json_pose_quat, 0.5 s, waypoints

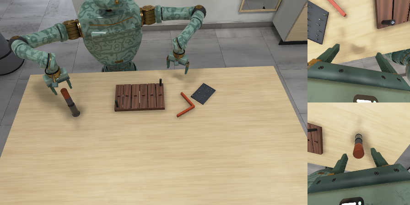R 495 -344 242, 0 0 -100, 26 -97 0, 70. L 436 331 124, 0 0 -100, -67 -74 0, 110. Base. Camera 1364 -88 1190, -55 16 -82, 29 96 -1
{"right": {"position": [0.495, -0.344, 0.242], "rotation": [0.000, 0.991, 0.131, 0.001], "gripper": 0.070}, "left": {"position": [0.436, 0.331, 0.124], "rotation": [0.001, 0.933, -0.361, -0.001], "gripper": 0.110}, "base": [0.000, 0.000, 0.000]}

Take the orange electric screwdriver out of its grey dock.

{"right": {"position": [0.494, -0.345, 0.168]}, "left": {"rotation": [0.001, 0.933, -0.361, -0.002]}}
